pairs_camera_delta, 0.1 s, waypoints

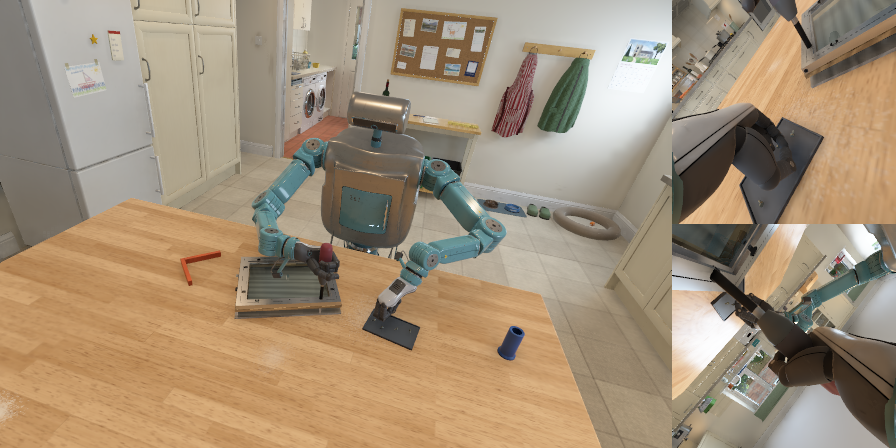R -3 136 920, 50 48 -72, 86 -21 47, 0, tips 36 63 103, 20 35 71, 5 34 70. L 145 280 1028, -10 87 48, 75 -25 61, 0, tips 18 -40 106, 19 -53 108, 6 -43 70. Base. Camera 1501, 10 -87 -48

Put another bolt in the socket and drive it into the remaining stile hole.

R: position x=-1 y=+5 z=+3 rotation rx=-0.2 ry=+0.1 rz=+0.0 thumb thumb_x=-1 thumb_y=+2 thumb_z=-1 index index_x=+2 index_y=+12 index_z=-15 middle middle_x=+0 middle_y=+10 middle_z=-12 | L: position x=+0 y=+1 z=+0 grip=+1 thumb thumb_x=+0 thumb_y=-1 thumb_z=+0 index index_x=+1 index_y=+2 index_z=-1 middle middle_x=+0 middle_y=+0 middle_z=+0 | base forward=+0 left=+0 turn_left=+0.0
